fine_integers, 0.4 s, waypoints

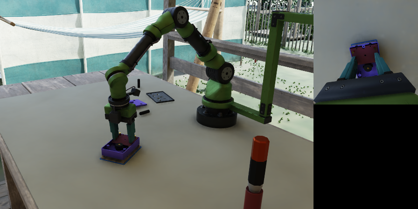R 456 17 54, -12 -7 -99, -54 84 1, 52. Camera 923 906 548, -53 -77 -35, -83 56 1
45618,1667,5373,8542,-28837,510,5194

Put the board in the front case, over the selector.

45335,1495,5234,8550,-28838,516,4195
